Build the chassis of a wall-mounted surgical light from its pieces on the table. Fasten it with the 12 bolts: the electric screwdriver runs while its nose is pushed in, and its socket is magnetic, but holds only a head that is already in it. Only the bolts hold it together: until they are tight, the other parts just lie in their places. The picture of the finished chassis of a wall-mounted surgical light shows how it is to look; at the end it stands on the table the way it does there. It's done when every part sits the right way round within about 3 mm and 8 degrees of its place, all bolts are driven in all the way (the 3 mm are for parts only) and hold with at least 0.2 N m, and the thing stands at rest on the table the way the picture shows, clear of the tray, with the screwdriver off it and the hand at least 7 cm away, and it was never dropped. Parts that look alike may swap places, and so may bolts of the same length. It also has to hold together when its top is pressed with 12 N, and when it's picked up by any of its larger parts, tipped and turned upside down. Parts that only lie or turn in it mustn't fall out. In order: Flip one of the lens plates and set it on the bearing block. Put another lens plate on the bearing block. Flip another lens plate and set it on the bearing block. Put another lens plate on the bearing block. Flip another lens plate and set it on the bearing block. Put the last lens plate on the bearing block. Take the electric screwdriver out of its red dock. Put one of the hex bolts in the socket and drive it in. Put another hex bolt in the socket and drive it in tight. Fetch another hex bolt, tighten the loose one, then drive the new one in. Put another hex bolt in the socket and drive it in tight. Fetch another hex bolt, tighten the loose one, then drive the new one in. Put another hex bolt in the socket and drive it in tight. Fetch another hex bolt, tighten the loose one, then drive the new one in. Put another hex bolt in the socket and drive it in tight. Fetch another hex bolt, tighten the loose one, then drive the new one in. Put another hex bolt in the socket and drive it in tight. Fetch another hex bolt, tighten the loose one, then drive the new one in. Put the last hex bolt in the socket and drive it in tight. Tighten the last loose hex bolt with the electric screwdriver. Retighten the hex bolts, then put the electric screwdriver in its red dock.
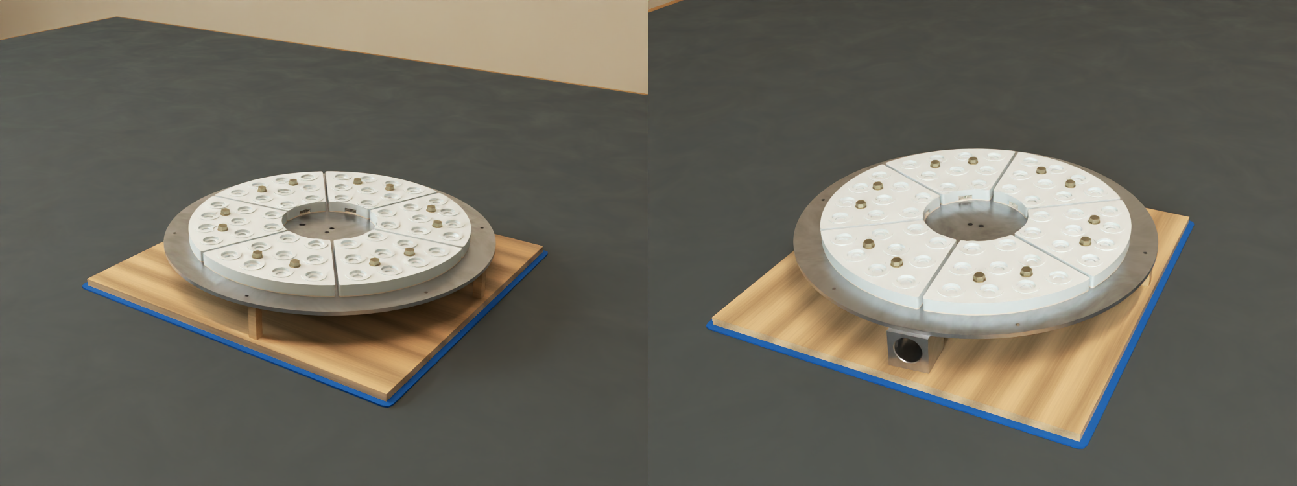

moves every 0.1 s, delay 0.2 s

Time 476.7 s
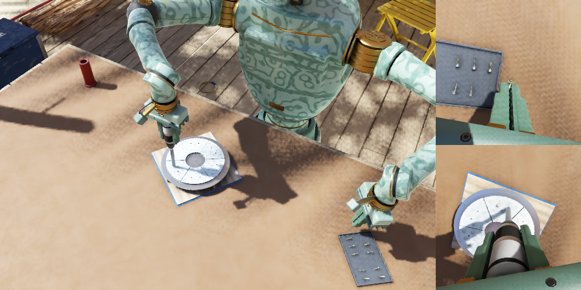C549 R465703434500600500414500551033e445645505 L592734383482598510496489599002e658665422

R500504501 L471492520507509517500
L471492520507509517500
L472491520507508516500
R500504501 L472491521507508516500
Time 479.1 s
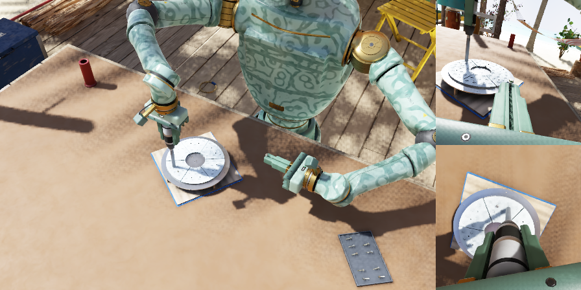C549 R465704434500600500414500551033e445646505 L534713426419508558559501581002e644690418

R500499500
R500497501
R500498501
L500499501
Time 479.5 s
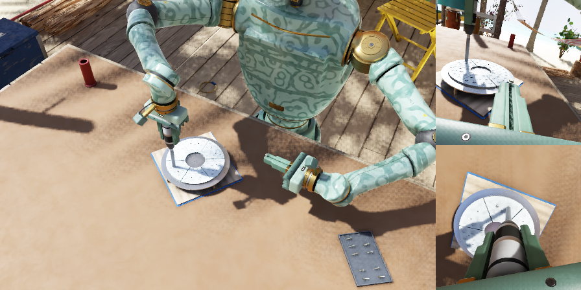C549 R465703434500600500414500551033e445646505 L534713426419508558559501581002e644690418

hold
hold
hold
hold
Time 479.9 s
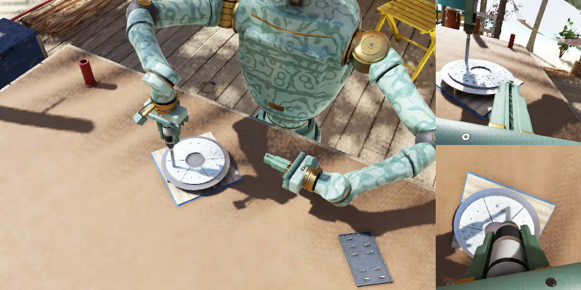C549 R465703434500600500414500551033e445645505 L534713426419508558559501581002e644690418

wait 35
R500501501
R500503500
R500505500
R500506500
R500506501
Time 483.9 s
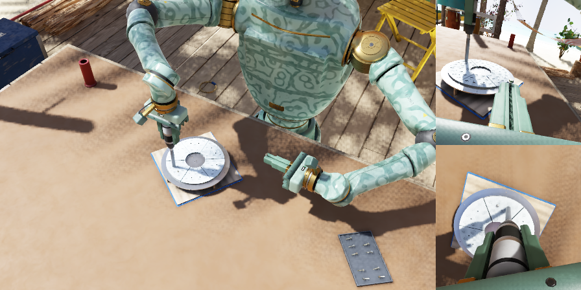C549 R465703434500600500414500551033e445646505 L534713426419508558559501581002e644690418

hold
hold
R500505500
hold
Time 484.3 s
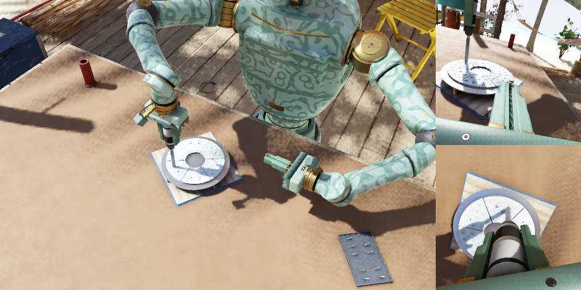C549 R465704434500600500414500551033e445646505 L534713426419508558559501581002e644690418

hold
hold
hold
hold
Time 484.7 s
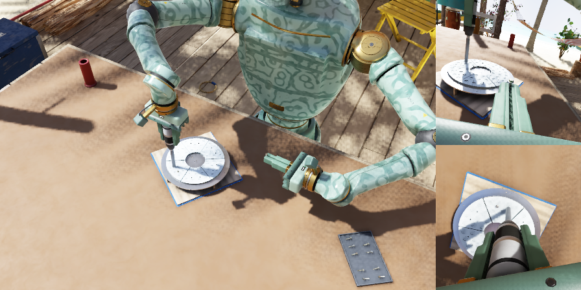C549 R465704434500600500414500551033e445646504 L534713426419508558559501581002e644690418

hold
hold
hold
hold
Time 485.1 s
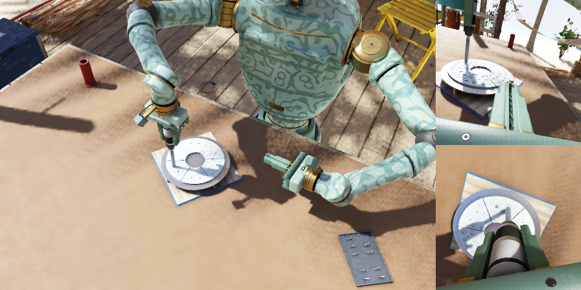C549 R465705434500600500414500551033e445646504 L534713426419508558559501581002e644690418

hold
hold
hold
hold
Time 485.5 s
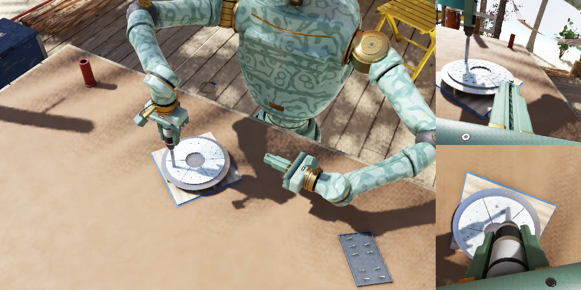C549 R465705434500600500414500551033e445646504 L534713426419508558559501581002e644690418

hold
hold
hold
hold
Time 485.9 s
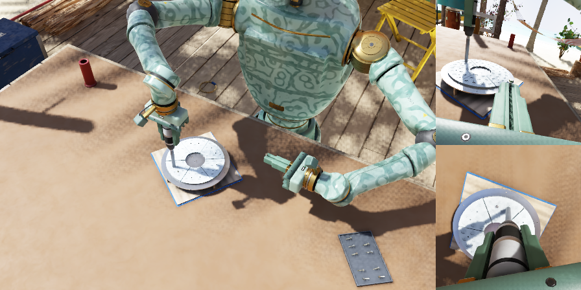C549 R465705434500600500414500551033e445646504 L534713426419508558559501581002e644690418

hold
hold
hold
hold
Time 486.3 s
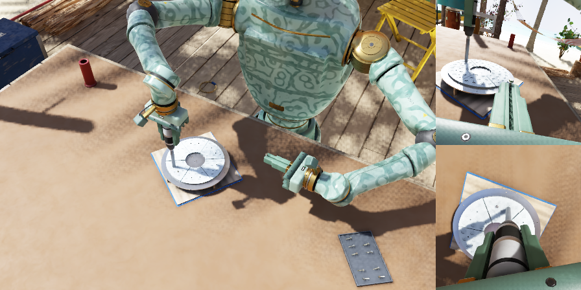C549 R465705434500600500414500551033e445646504 L534713426419508558559501581002e644690418

hold
hold
hold
hold
